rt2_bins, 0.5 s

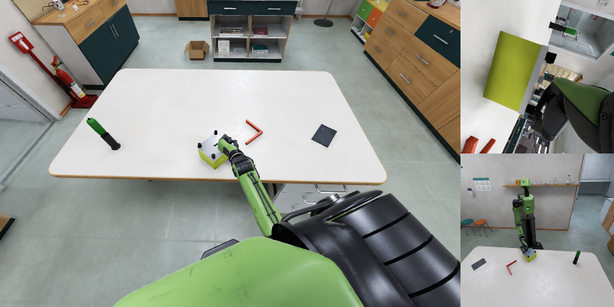R 587 -220 877, 74 -60 -30, 63 78 0, 0, tips 18 40 106, 19 55 107, 6 44 69, -10 41 62. Base. Head -22 56. Camera 116 -27 1505, 52 -21 -83, -38 -93 0

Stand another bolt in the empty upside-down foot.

0 128 128 128 128 128 128 239 128 122 129 127 133 128 128 128 131 128 127 130 128 128 128 128 128
